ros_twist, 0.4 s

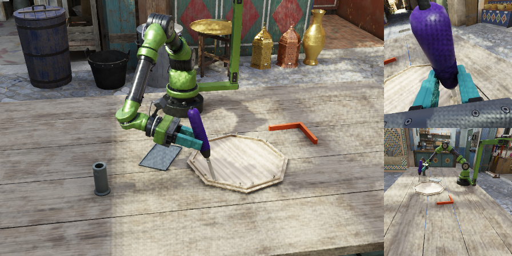R 505 -23 914, 37 90 -23, 93 -38 3, 33. Camera 1481 -205 1527, -86 14 -50, 16 99 1

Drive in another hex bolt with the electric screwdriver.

twist: {linear: {x: -0.015, y: -0.001, z: -0.003}, angular: {x: -0.04, y: -0.07, z: 0.25}}
gripper: {position: 0.000}
